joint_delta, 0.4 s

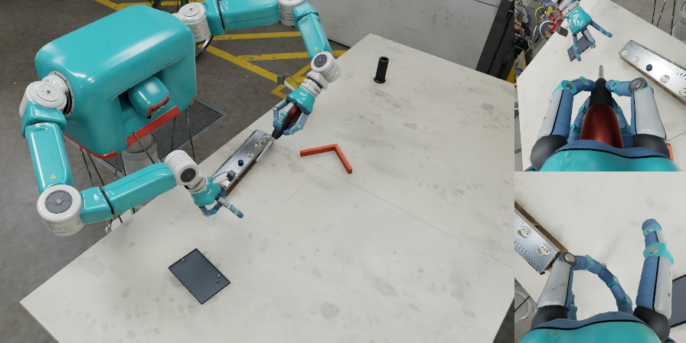R joints 64 45 -64 109 -110 66 -20, 457 -77 77, 18 40 -90, 10 -92 -39, 0, tips 0 -6 110, 75 0 122, 0 5 110, -81 0 120. L joints 88 66 -87 89 -27 59 -161, 489 161 224, -13 -78 -62, -99 6 13, 23, tips 0 19 121, 17 0 122, 0 -17 122, -18 0 121. Torso joints 387. Base. Camera 1098 -713 1091, -45 56 -70, 78 63 0

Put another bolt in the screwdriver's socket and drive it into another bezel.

R520475461500461422221500t500507495i500500500m500490492r497500498 L501500500501500500501485t500479487i468502477m499531478r532502477 B500500500
